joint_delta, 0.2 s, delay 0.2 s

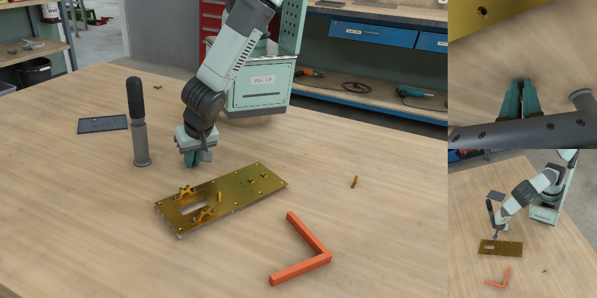R joints -83 65 -31 110 34 31 113, 239 259 17, 5 -34 -94, 99 16 -1, 10. Camera 400 960 506, -28 -80 -53, -95 31 4

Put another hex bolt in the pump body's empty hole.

R542420515576504445436500
